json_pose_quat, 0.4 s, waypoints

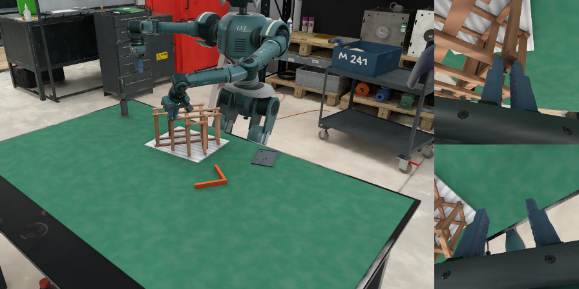R 441 -339 301, 1 0 -100, -35 -94 0, 46. L 580 41 185, -17 -44 -88, 95 -32 -3, 10. Base. Camera 1646 1192 821, -69 -58 -44, -64 76 1
{"right": {"position": [0.441, -0.339, 0.301], "rotation": [0.001, 0.984, -0.178, 0.004], "gripper": 0.046}, "left": {"position": [0.580, 0.041, 0.185], "rotation": [0.132, 0.784, 0.570, -0.207], "gripper": 0.010}, "base": [0.000, 0.000, 0.000]}

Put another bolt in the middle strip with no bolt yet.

{"right": {"position": [0.441, -0.340, 0.301]}, "left": {"position": [0.581, 0.041, 0.201], "gripper": 0.024}}
